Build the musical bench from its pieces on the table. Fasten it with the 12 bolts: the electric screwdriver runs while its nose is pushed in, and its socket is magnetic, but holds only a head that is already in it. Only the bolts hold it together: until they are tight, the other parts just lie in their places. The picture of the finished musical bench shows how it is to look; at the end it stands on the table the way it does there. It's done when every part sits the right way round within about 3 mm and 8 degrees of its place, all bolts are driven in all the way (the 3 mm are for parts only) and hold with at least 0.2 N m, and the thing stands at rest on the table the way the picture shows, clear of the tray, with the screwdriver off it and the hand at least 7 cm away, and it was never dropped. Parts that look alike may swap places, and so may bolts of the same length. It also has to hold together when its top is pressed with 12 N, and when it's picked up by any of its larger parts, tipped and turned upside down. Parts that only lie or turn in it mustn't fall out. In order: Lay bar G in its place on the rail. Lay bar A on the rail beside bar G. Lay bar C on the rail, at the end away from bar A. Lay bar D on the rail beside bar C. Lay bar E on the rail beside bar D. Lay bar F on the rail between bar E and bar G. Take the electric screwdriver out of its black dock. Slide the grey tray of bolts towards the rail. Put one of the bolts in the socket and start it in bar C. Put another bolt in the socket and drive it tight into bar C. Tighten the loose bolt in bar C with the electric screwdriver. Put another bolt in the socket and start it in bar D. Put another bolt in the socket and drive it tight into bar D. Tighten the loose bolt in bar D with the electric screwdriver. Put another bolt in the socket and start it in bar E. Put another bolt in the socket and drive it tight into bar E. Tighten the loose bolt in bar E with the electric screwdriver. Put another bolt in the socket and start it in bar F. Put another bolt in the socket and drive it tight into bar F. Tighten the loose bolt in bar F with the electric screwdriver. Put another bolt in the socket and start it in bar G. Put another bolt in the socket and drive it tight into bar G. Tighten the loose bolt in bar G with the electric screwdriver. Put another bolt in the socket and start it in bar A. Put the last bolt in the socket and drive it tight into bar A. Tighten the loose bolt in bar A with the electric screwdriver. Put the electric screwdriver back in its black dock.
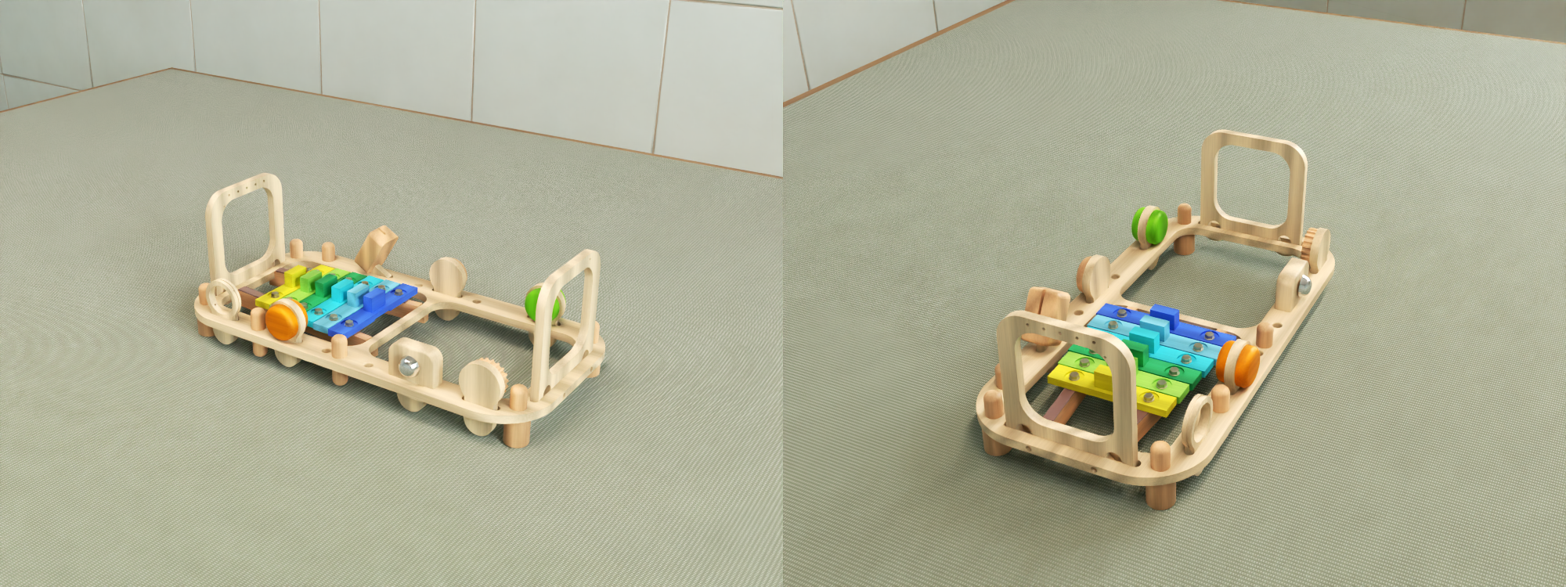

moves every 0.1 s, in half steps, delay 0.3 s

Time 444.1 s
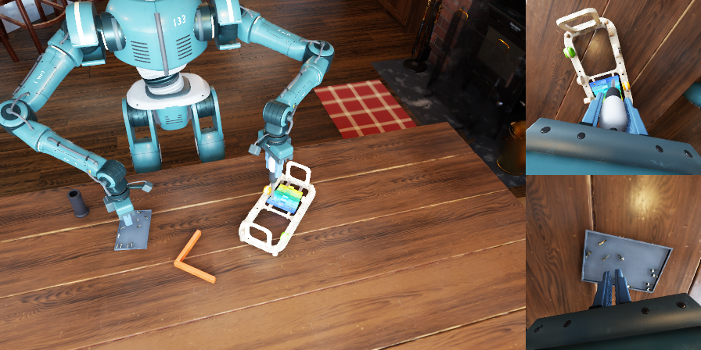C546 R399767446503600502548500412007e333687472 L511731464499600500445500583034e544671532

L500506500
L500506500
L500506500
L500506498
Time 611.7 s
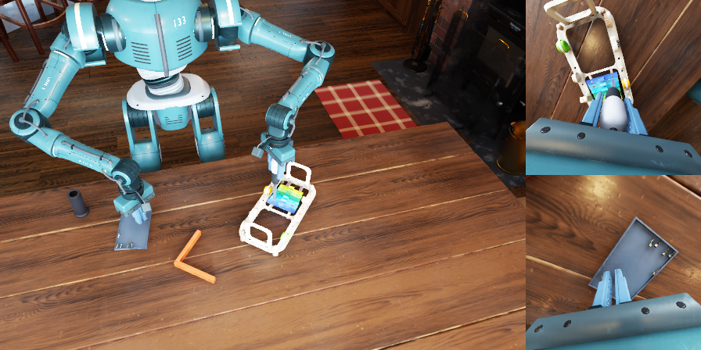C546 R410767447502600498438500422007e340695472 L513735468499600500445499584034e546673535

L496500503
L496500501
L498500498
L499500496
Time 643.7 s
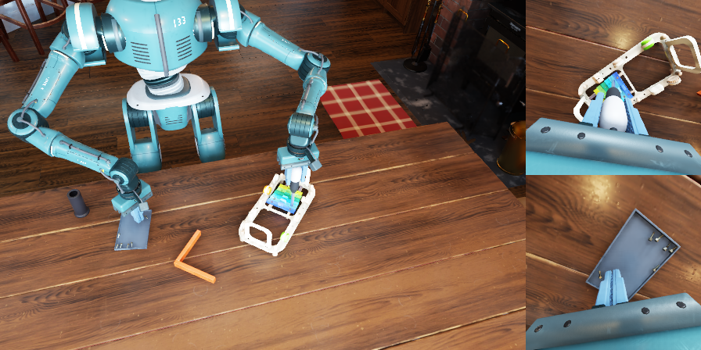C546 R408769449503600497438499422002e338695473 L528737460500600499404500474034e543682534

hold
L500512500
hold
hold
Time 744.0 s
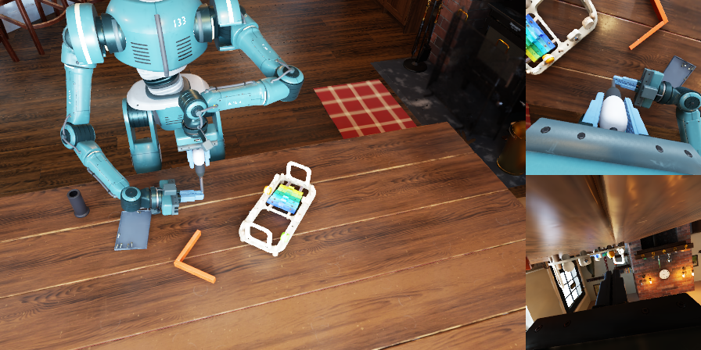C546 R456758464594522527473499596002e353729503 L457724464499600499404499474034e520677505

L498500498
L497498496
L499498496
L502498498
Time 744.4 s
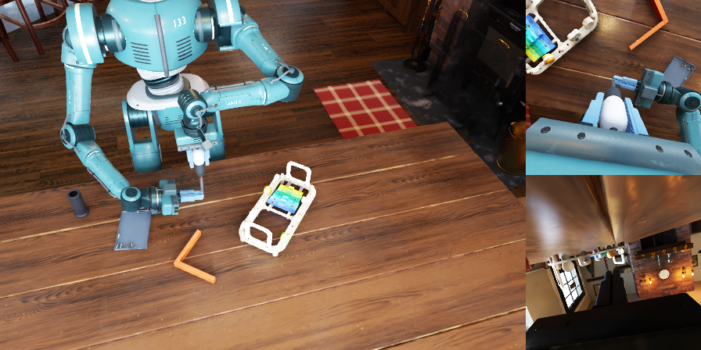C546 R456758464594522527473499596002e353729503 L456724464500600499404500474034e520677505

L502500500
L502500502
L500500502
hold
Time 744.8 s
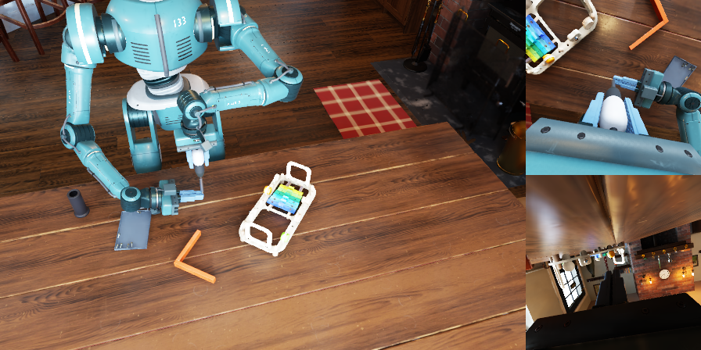C546 R456757464594522526473499596002e353729503 L456724464500600500404500474034e519676504

L498500500
hold
hold
hold
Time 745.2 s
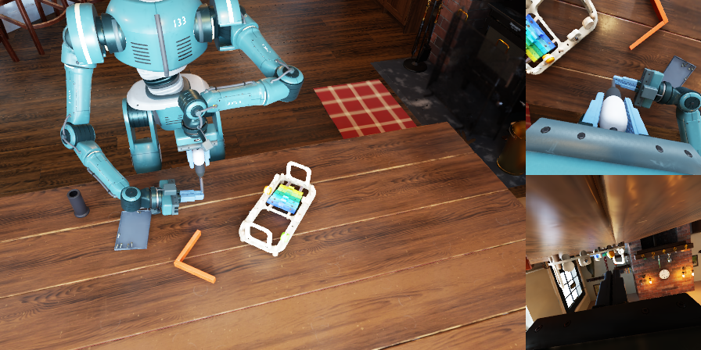C546 R456758464594522527473499596002e353729503 L456724464500600499404499474034e520677505

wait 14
L498500500500504500500
L500500500500518500500
L498500500500532500500
L502500498500538502500
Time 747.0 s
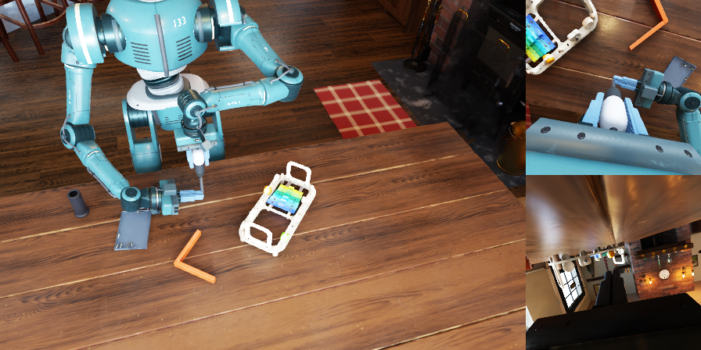C546 R456758464594522527473499596002e353729503 L456724464500600499404500474034e519676504

L498500498500538500500
L500500498500538500500
L500502502498538500500
L500500502498538502500
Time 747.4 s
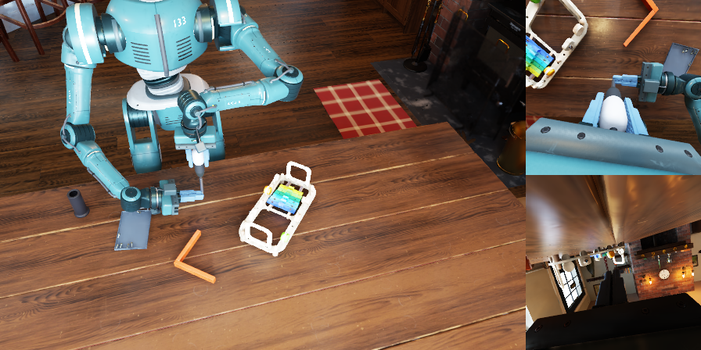C546 R456758464594522527473499596002e353729503 L456725464499600500400499496034e519676504

L500500500500538500500
L500498500500538500500
L498498500500538500500
L500498500500538500500
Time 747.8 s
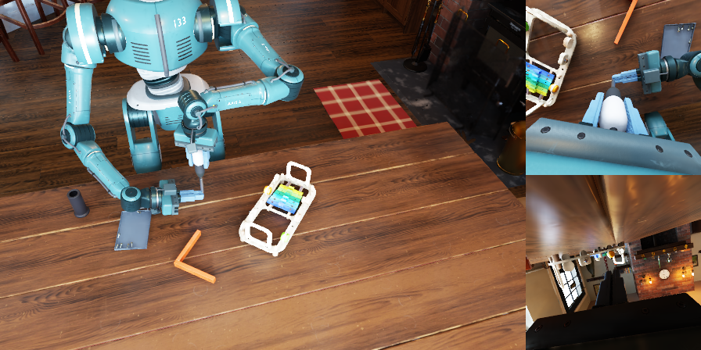C546 R456757464594522527473499596002e353729503 L456725464499600499403499524034e520676504

L500500500500538500500
L500500500500538500500
L500500502500538500500e502490500
L500498500500538500500
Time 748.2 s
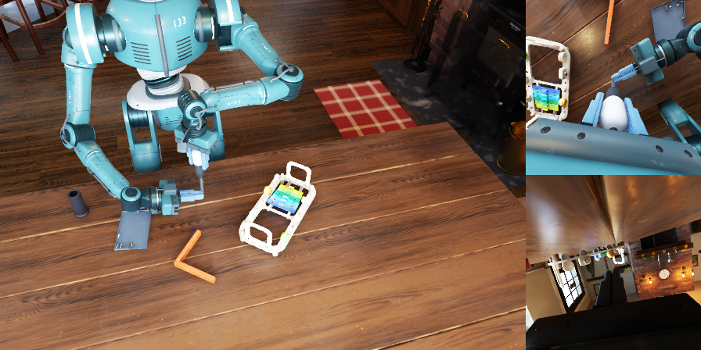C546 R456757464594522527473499596001e353729503 L455725464499600500413499550034e520675504

L500498500500538500500
L498498500500536498500
L498498500500532498500
L500498500500520500500
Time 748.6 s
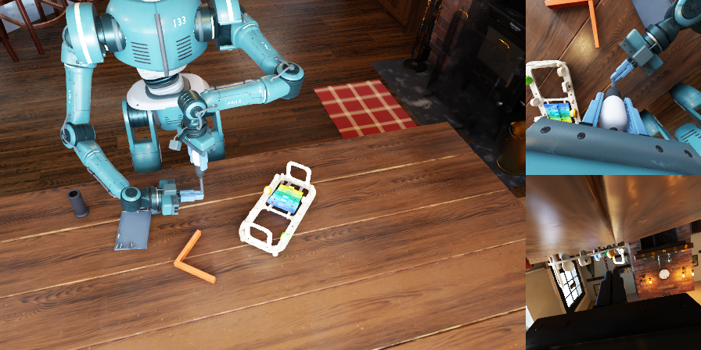C546 R456757464594522527473499596001e353729503 L455725464499600500430499572034e520674504

hold
hold
hold
hold
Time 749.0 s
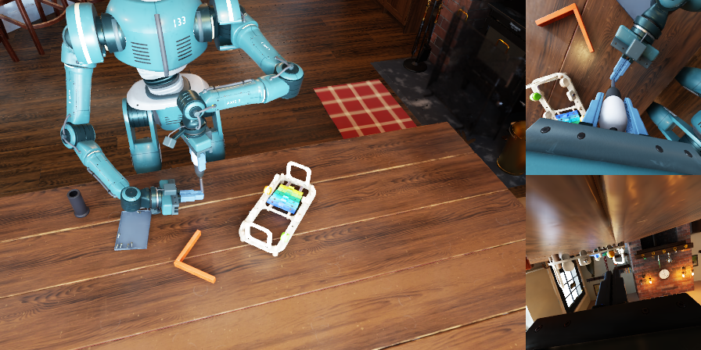C546 R456757464594522527473499596002e353729503 L455725464499600500445499584034e520673504

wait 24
R500500500500500500514
R500500500500500500507
hold
hold
hold
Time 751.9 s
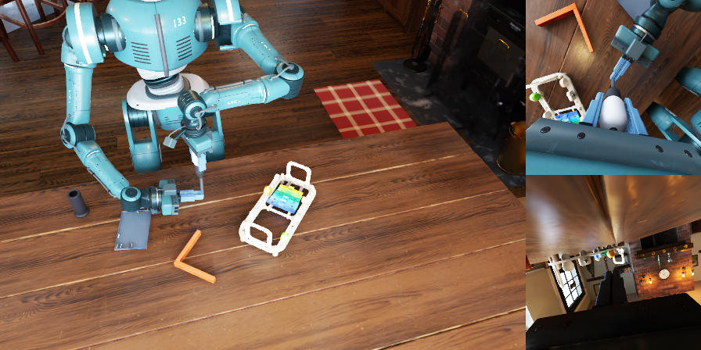C546 R456757464594522527473499596004e353729503 L455725464499600500445499583034e520673504

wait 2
R498500500
hold
R494502499 L500496500
R487502496 L500494500
R477502494 L500488500
R468500490500500502500 L502482502
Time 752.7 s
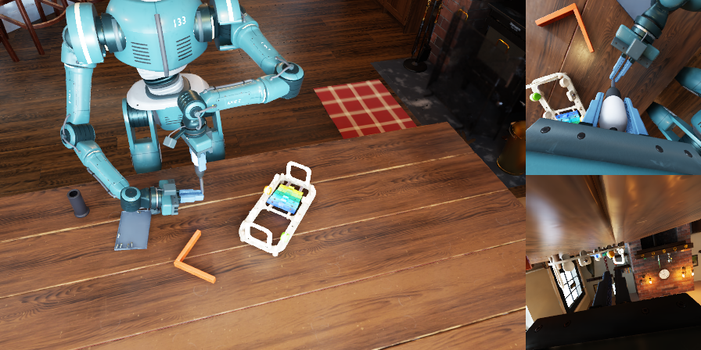C546 R456757464594522527473499596007e353729503 L455725464499600500445499583034e520673504

R456500482497496507500 L511478502
R444502474495490515505 L527478503
R432506462488480531500 L550480505
R424512451480470547500 L571482507
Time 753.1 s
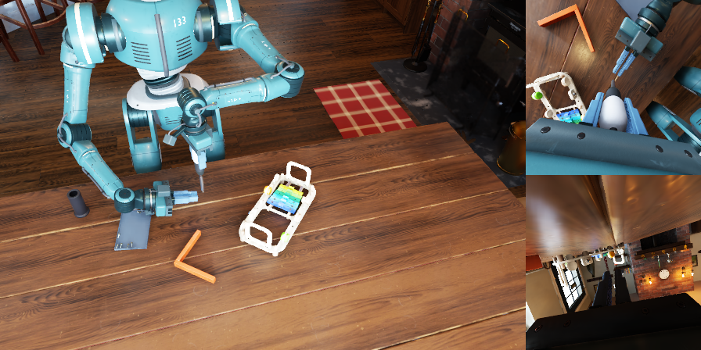C546 R450758462594523527473498596007e350728503 L456722465499600500445500583034e520672504

R417516437471462563500 L589482509
R410518425463456570500 L600484509
R405516416453452572500 L604484511e559482564
R404516414446452569500 L604484511
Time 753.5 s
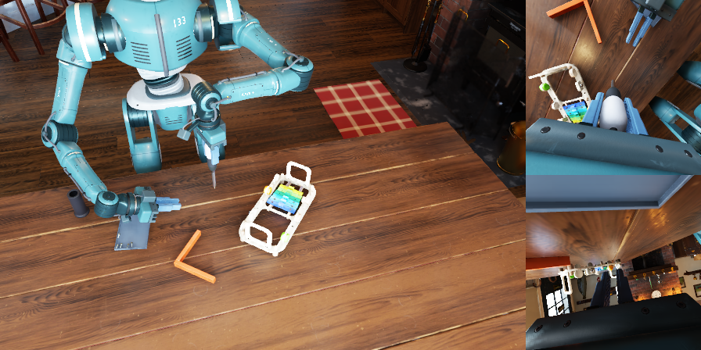C546 R436759454579549537457500591012e345721493 L467718466499600500445499583034e527671509

R406518414441452562500 L604484511
R415520418441454554500 L602492513
R432518430449462542500 L598500510
R451518446459470528500 L587512508
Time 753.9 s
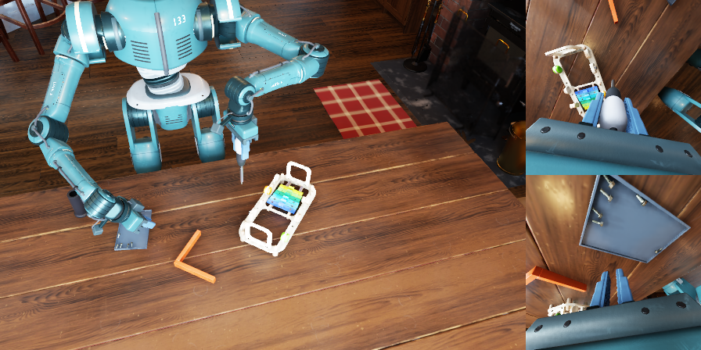C546 R417762436531590530430500571012e348704476 L489715468499600500445499583034e539667522

R469518467473482517500 L568526505
R484516483485490509500 L550538505
L531546502
R500504500 L516546501
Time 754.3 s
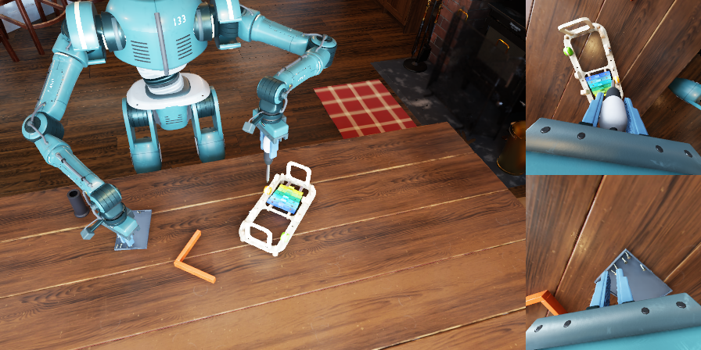C546 R404766423500600501414500551012e347698472 L508717470499600500445499583034e546667534

L506536501
L502522502
L500510500
hold
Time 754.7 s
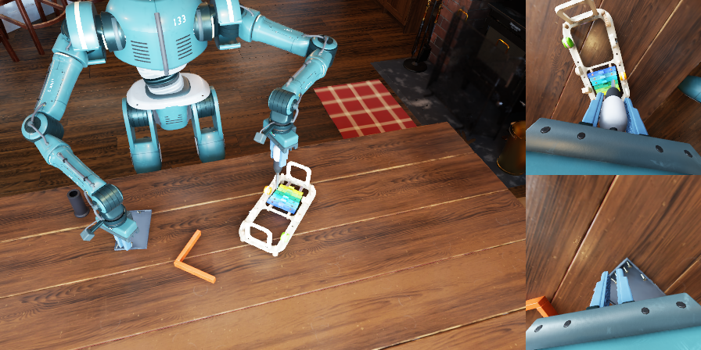C546 R402767421498600497413499549012e347698472 L514726471499600500445499583034e547670539

hold
hold
hold
hold
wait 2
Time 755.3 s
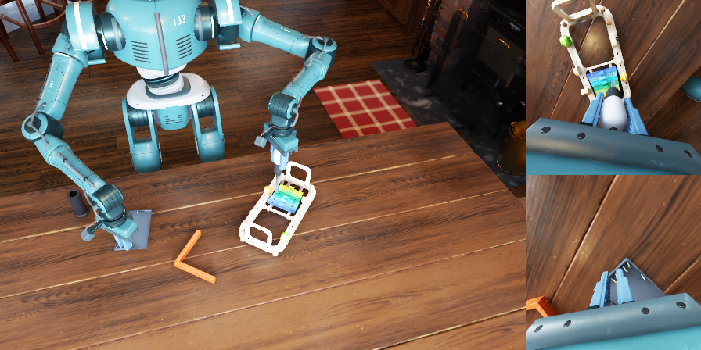C546 R403768421498600497413499549012e347698472 L514728471499600500445499583034e547671539

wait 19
L502502502
L503506504
L505508503
L502508502
L502508500
L500508500
L500508500
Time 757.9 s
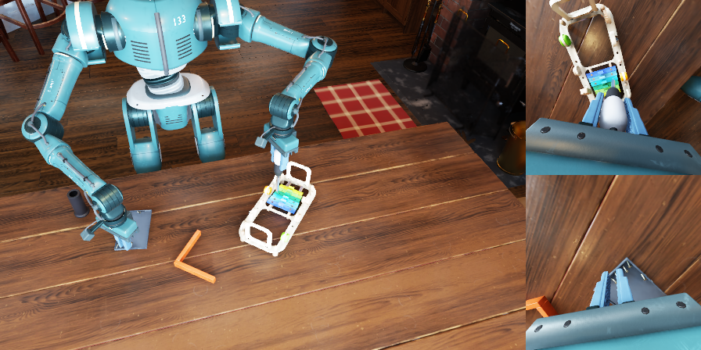C546 R403767421498600497413499549012e347698472 L515730471499600500445499583034e548671539

L500508500
L500506500
L500504500
L500504500
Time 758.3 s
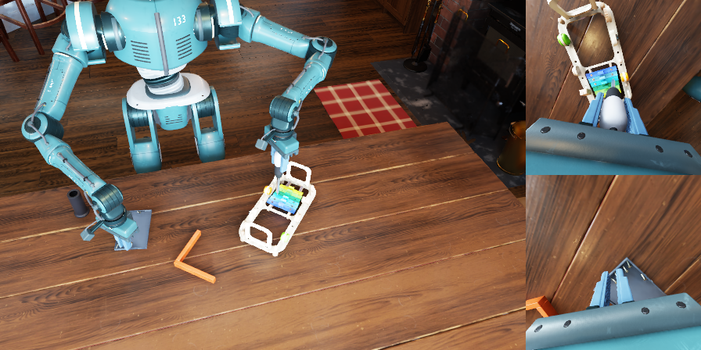C546 R403768421498600497413499549012e347698472 L515732471499600500445499583034e547672539

L500506500
L500508500
L500506500
L500504500
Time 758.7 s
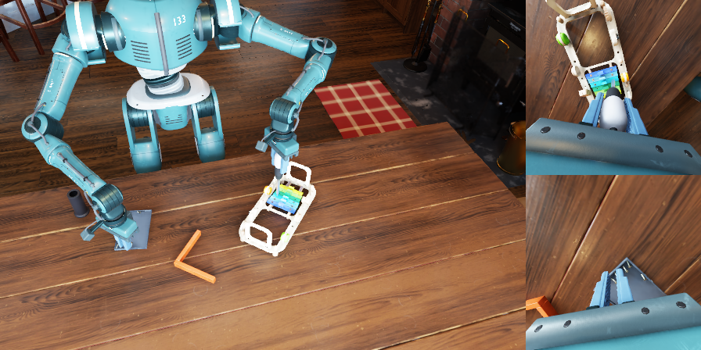C546 R403767421498600497413499549012e347698472 L515733471499600500445499583034e547673539

L500504500
L500504500
L500504500
hold
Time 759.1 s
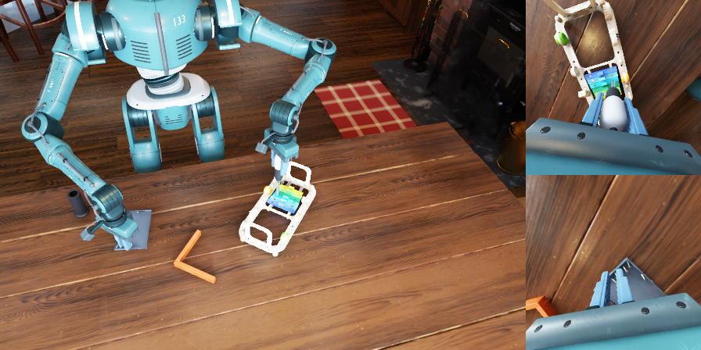C546 R403767421498600497413499549012e347698472 L515735471499600500445499583034e547673539

L500498500
hold
hold
hold
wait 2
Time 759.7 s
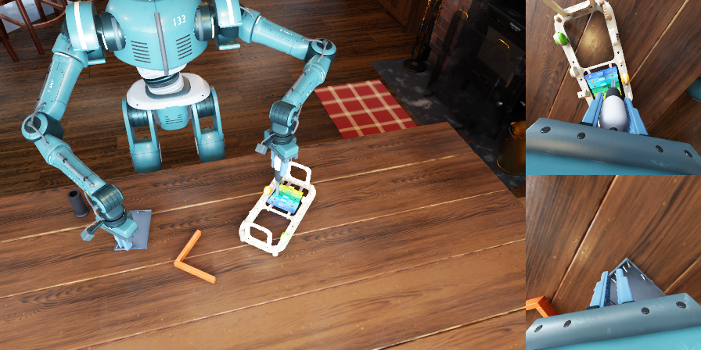C546 R403768421498600497413499549012e347698472 L515735471499600500445499583034e547673539

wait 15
L502500498
L502500500
L502500502498500498500
L501500504
hold
L498500502
L498500500
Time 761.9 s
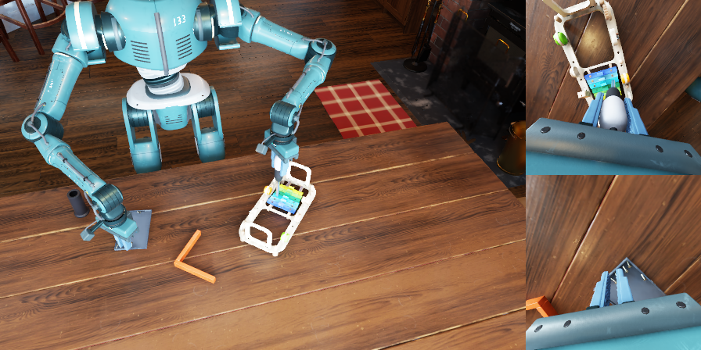C546 R403768421498600497413499549012e347698472 L515735471499600500445499583034e547673540

hold
L500500498
L502500498
L504500499
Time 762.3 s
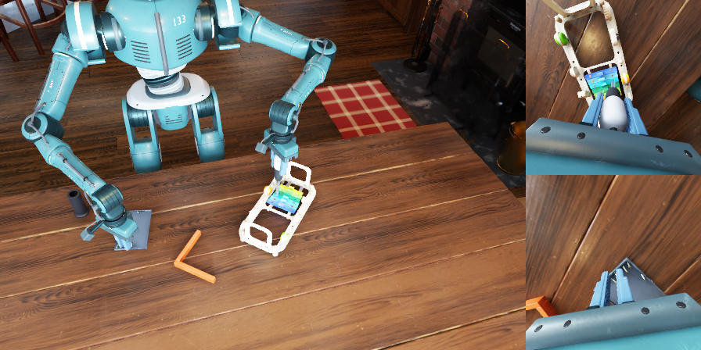C546 R403768421498600497413499549012e347698472 L515735471499600499445500583034e547673540

hold
L504500501
L503500504
L500500502
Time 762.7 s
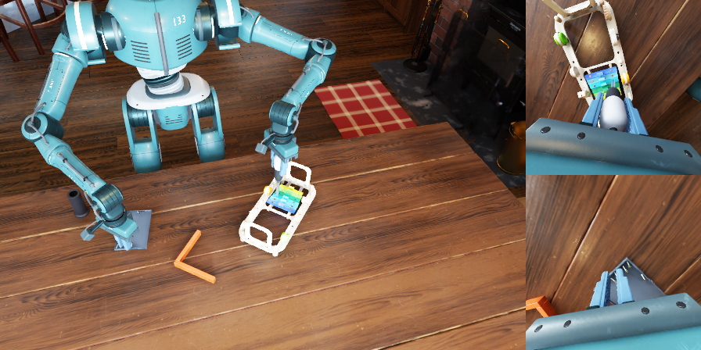C546 R403768421498600497413499549012e347698472 L515735471499600500445500583034e547673540

L498500500
L496500499
L498500498
L499500496
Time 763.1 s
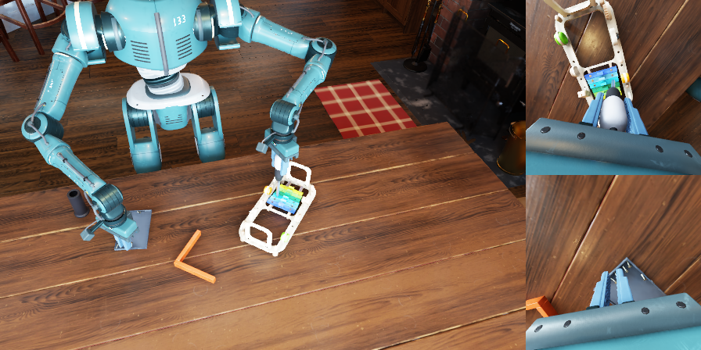C546 R403767421498600497413500549012e347698472 L515735471499600499445500583034e548673540

L502500500
hold
hold
hold
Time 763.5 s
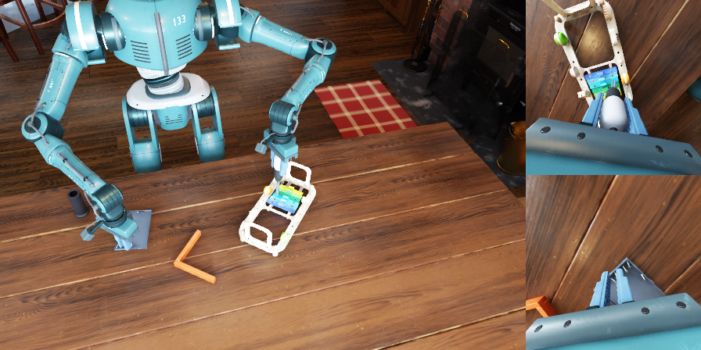C546 R403767421498600497413500549012e347698472 L515735471499600499445500583034e547674540

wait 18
L500502500
L500506500
L500508500
L500510500
hold
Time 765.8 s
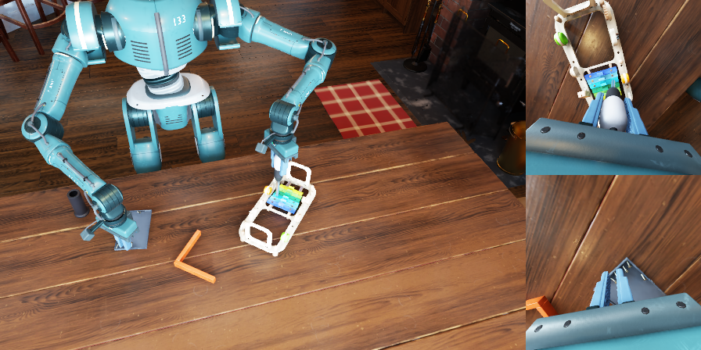C546 R403767421498600497413500549012e347698472 L515735471499600499445500583034e547674540

L502508500
L502510500
hold
L500510500
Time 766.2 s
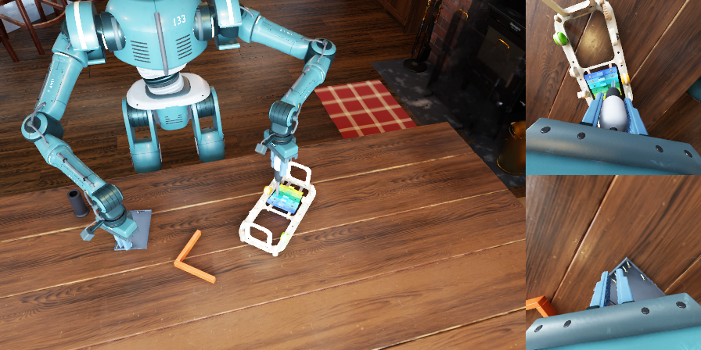C546 R402767421498600497413500549012e347698472 L515736471499600499445500583034e547674540

hold
L500510500
hold
L502510500
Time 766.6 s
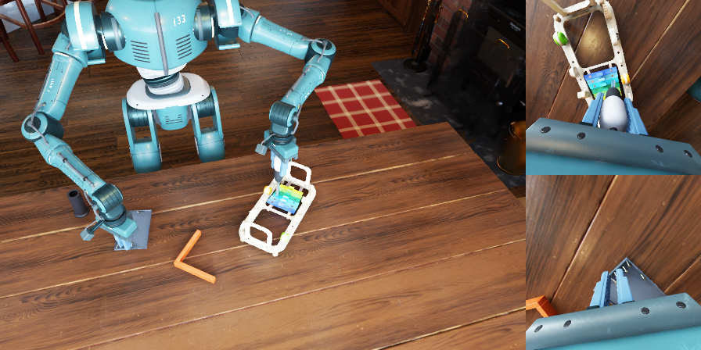C546 R402767421498600497413500549012e347698472 L515736471499600499445500583034e547674540

hold
L500510500
L500510500
hold
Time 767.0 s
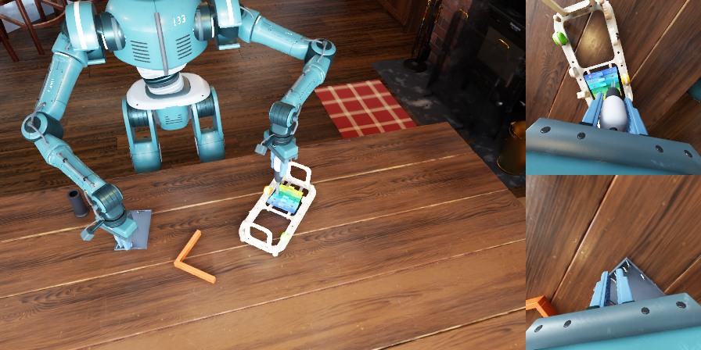C546 R402767421498600497413500549012e347698472 L515736471499600499445500583034e547674540

L502512500
hold
hold
hold
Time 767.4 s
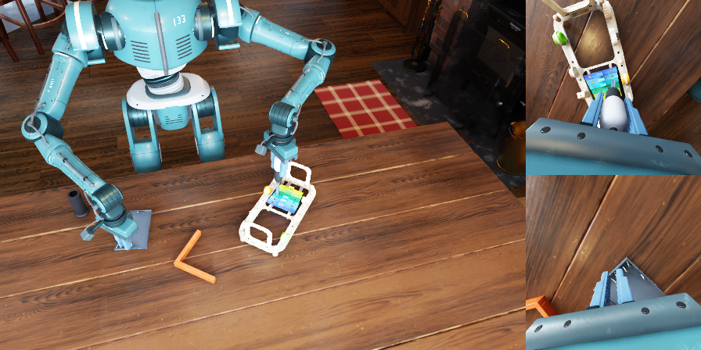C546 R402767421498600497413500549012e347698472 L515737471499600499445500583034e547674540

hold
hold
Le487556509
hold
